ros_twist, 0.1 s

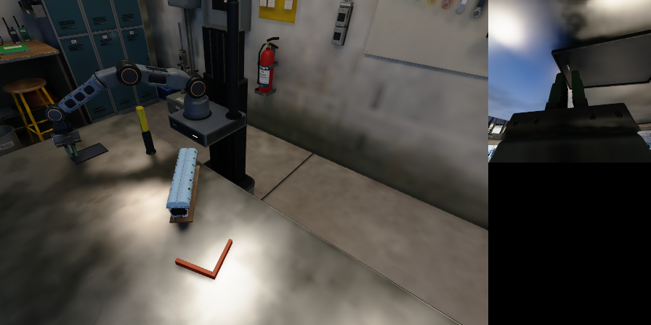R 657 -171 792, 11 17 -98, -99 9 -9, 11. Base. Camera 835 1017 1476, -60 -51 -62, -66 75 2

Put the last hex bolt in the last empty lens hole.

twist: {linear: {x: -0.006, y: -0.019, z: -0.001}, angular: {x: 0.39, y: -0.18, z: 0.00}}
gripper: {position: 0.011}
cmd_vel: {linear: {x: 0.000, y: 0.000}, angular: {z: 0.00}}
